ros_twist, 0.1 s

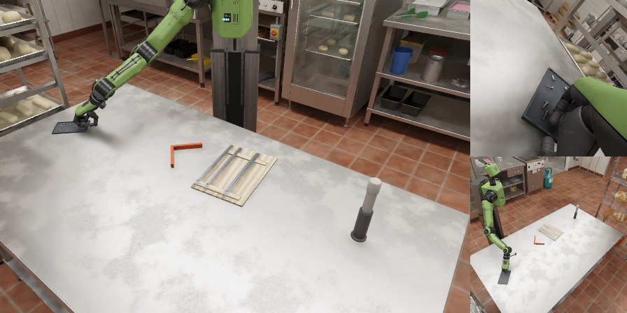R 442 -635 1, -8 -9 -99, 20 -98 7, 8, tips 17 30 106, 18 64 108, 7 43 74, -10 40 66. Base. Camera 1760 153 845, -80 -7 -59, -8 100 0

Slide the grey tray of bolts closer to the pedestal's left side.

twist: {linear: {x: 0.006, y: -0.008, z: -0.008}, angular: {x: 0.00, y: 0.00, z: 0.00}}
gripper: {position: 0.008}
thumb: {thumb_x: 0.000, thumb_y: 0.000, thumb_z: 0.000}
index: {index_x: 0.000, index_y: 0.000, index_z: 0.000}
middle: {middle_x: 0.000, middle_y: 0.000, middle_z: 0.000}
ring: {ring_x: 0.000, ring_y: 0.000, ring_z: 0.000}
cmd_vel: {linear: {x: 0.000, y: 0.000}, angular: {z: 0.00}}
